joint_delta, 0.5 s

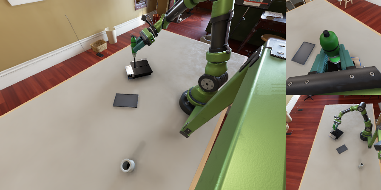R joints 12 20 -11 109 48 81 33, 454 23 210, 41 75 -52, 88 -47 2, 31. Camera 27 444 537, 38 -45 -81, -76 -65 0

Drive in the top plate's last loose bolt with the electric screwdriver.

R499504501504506491493469
